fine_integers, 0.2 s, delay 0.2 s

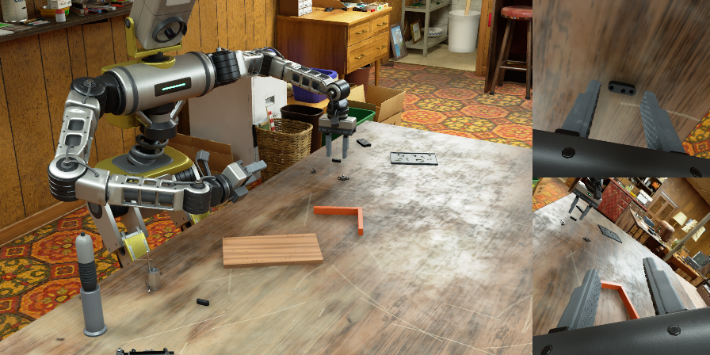R 432 3 190, -16 99 -3, 62 12 78, 45. L 201 555 30, 0 1 -100, -92 -40 0, 42. Base. Camera 1665 -1073 853, -69 62 -38, 68 74 -2
43244,280,18998,-4921,-18564,-17046,4470,20091,55466,3011,-26239,17171,36,4244,0,0,0

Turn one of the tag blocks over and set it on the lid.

43254,284,18993,-4918,-18593,-17047,4470,20094,55464,1560,-26286,17083,18,3943,1,0,0
